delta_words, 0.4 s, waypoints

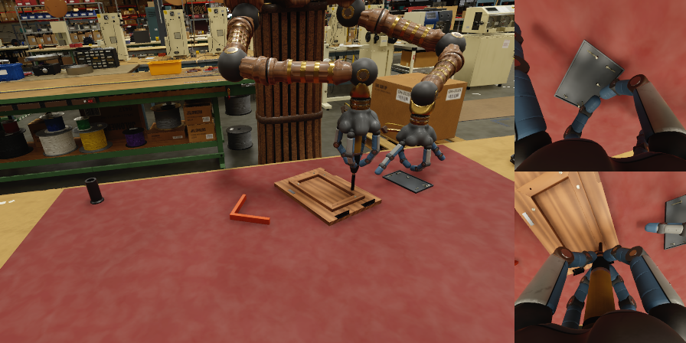R 300 447 945, 0 100 1, 81 0 -58, 24, tips 0 -22 178, 24 -3 178, 4 21 177, -19 3 177. L 549 547 1065, 0 100 0, -32 0 95, 5, tips 0 13 163, 146 0 157, 0 -12 163, -146 0 157. Base. Camera 589, -2 44 90, 100 5 0

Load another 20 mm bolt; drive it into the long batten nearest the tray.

R left 1 down 11 away 1 tipaway 0 close 15t500527483i462503475m496464475r536497474 L near 1 open 1t500500500i499500501m500500500r501500500 B500500500
